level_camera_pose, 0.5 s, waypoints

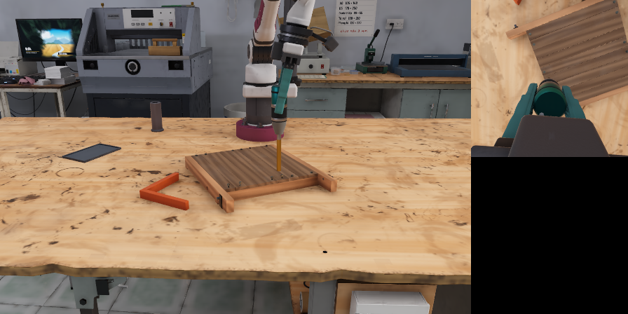R 96 179 865, -19 98 0, 4 1 100, 35. Camera 384, 0 33 94, 100 1 0
R524545466481598500504501600035

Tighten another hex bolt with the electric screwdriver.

R524545466478598500504500600025
